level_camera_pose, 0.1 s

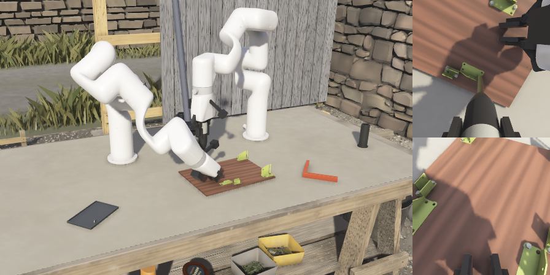R 32 729 1501, 41 70 58, 82 0 -57, 16. L -9 586 1600, 0 100 -1, -57 0 -82, 34. Camera 765, 0 36 93, 100 -1 0
R508682625541570558582500443016 L498646650500600499443500418034

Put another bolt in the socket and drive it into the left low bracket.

R508684626540571558582501443016 L498648651500600500443500418020
